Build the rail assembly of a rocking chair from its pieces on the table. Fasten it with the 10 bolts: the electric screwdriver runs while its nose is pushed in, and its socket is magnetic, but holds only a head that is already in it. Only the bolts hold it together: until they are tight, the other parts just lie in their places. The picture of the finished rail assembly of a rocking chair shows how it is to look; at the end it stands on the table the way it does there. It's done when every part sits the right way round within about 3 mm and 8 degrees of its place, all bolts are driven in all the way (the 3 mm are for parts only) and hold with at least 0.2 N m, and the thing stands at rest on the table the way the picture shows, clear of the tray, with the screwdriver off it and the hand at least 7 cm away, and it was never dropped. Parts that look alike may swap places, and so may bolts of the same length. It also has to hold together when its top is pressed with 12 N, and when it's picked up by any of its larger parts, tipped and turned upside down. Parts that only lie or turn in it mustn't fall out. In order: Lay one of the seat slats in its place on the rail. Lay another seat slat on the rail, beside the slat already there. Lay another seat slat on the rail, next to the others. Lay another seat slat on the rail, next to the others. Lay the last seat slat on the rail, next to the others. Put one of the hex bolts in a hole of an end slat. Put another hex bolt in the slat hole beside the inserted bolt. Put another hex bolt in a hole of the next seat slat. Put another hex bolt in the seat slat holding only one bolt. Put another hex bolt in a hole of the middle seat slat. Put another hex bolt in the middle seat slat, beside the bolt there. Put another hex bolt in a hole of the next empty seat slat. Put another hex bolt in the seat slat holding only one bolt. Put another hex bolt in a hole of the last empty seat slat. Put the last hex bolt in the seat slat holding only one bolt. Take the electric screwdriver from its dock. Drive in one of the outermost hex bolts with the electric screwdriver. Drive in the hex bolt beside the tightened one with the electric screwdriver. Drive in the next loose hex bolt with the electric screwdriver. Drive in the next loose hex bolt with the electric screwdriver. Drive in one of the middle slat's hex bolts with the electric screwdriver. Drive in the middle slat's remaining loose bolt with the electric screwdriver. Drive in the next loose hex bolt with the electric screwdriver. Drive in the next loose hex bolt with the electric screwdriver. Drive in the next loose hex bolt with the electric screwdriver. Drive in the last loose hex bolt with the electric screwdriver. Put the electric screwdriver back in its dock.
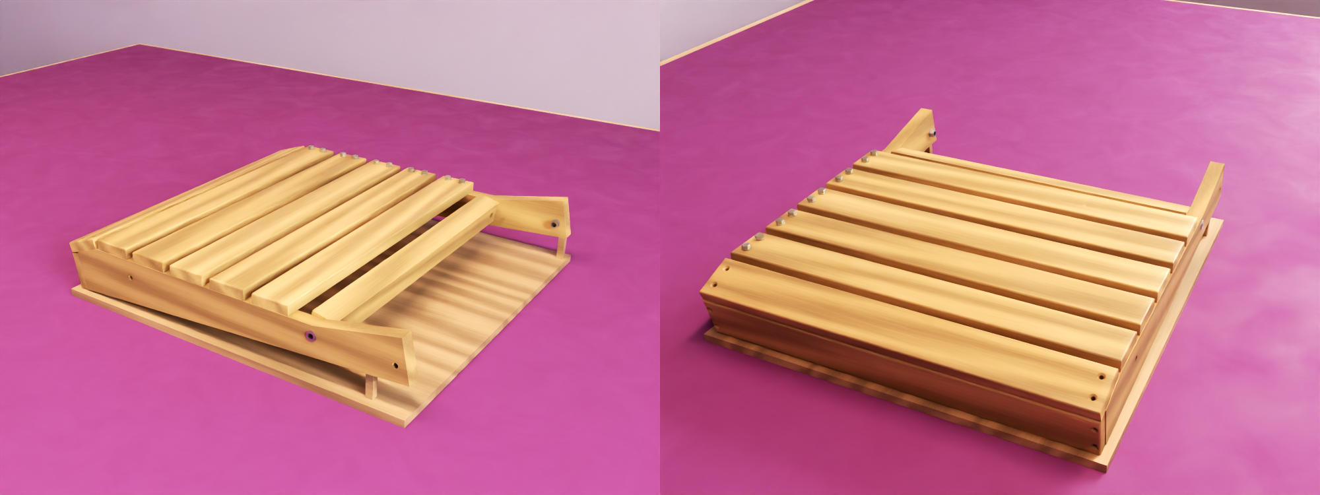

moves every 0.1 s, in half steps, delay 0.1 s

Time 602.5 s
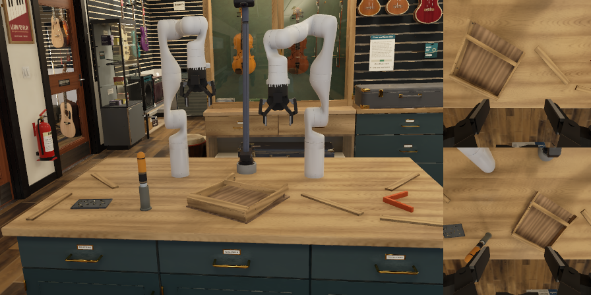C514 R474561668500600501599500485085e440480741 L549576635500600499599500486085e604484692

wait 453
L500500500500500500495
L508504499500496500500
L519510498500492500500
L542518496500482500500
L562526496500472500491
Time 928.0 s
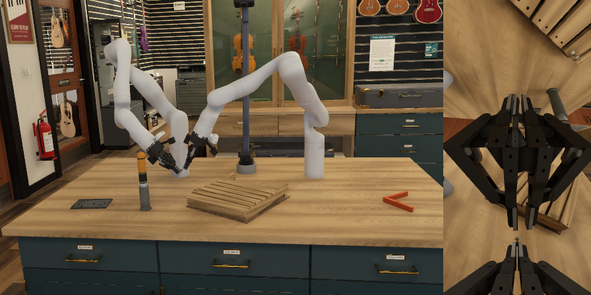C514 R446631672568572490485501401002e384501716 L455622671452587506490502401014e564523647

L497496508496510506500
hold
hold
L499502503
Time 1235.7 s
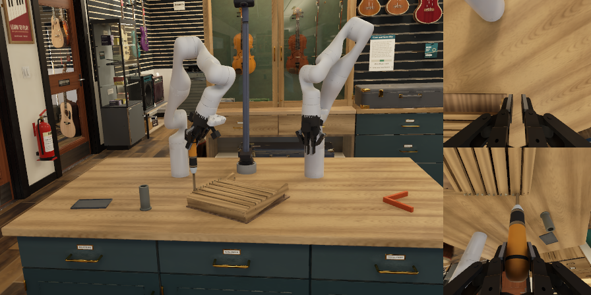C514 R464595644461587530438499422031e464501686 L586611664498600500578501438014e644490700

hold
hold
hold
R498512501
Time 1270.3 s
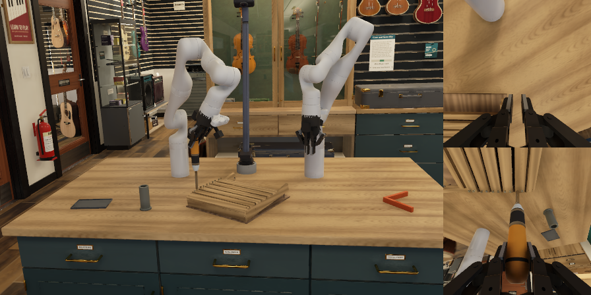C514 R466594646458584534438500422031e467502686 L586611664498600500578501438014e644490700

R499508503
hold
hold
R500508500
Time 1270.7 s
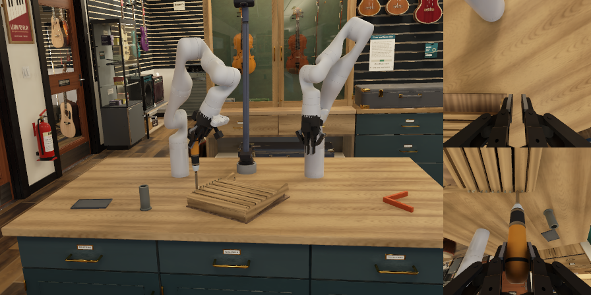C514 R466594646458584533438500422031e467502686 L586611664498600500578501438014e644490700

hold
R500510500
hold
hold
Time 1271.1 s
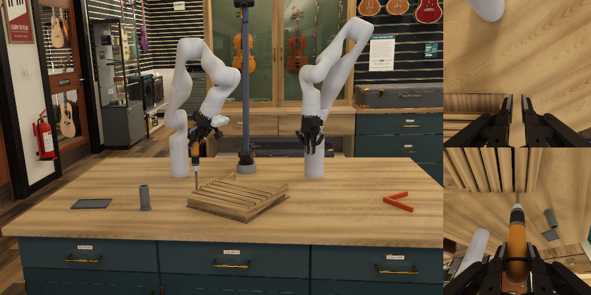C514 R466594646458584534438500422031e467502686 L586611664498600500578501438014e644490700

hold
R498510501
R498512501
R500512500
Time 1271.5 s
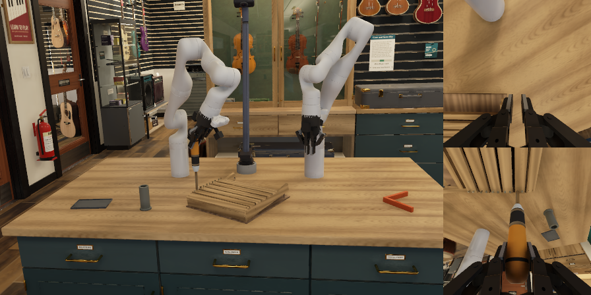C514 R466594646458584534438500422031e467502686 L586611664498600500578501438014e644490700

R500514500
hold
hold
hold
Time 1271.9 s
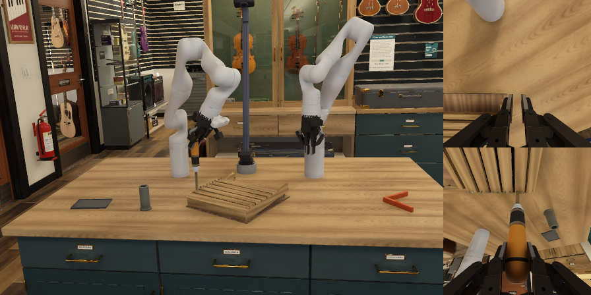C514 R466595646458584534438500422031e467502685 L586611664498600500578501438014e644490700

hold
hold
hold
hold
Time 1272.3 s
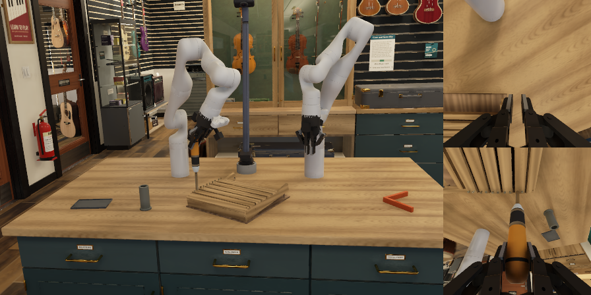C514 R466595646458584534438500422031e467502685 L586611664498600500578501438014e644490700

hold
R500510500
hold
R500510500
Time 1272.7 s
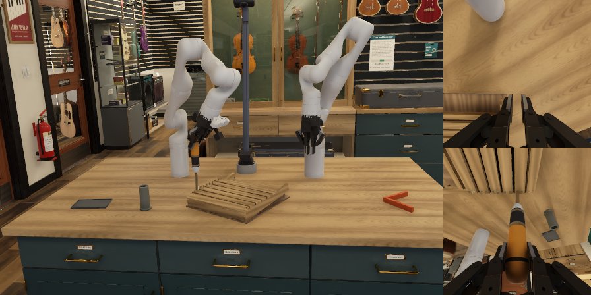C514 R466595646458584534438500422031e467502685 L586611664498600500578501438014e644490700

hold
R500510500
hold
R500512500
